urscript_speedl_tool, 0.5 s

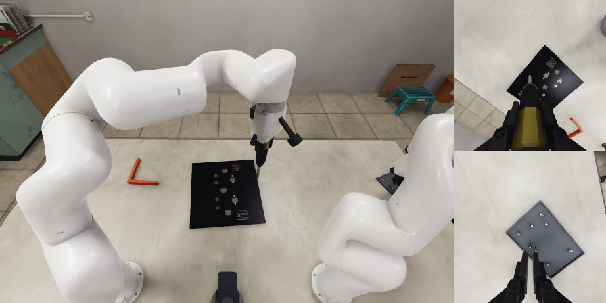R 689 732 495, 5 99 13, 93 0 -36, 8. L 115 498 470, 0 100 0, -71 0 -70, 33. Camera 806, 0 75 66, 100 0 0

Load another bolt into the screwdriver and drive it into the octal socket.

speedl(in_tool([0.029, 0.000, 0.059, -0.01, 0.00, 0.10]), a=5) # right
rq_move(229) # right
speedl(in_tool([0.000, 0.000, 0.000, 0.00, 0.00, 0.00]), a=5) # left
rq_move(255) # left
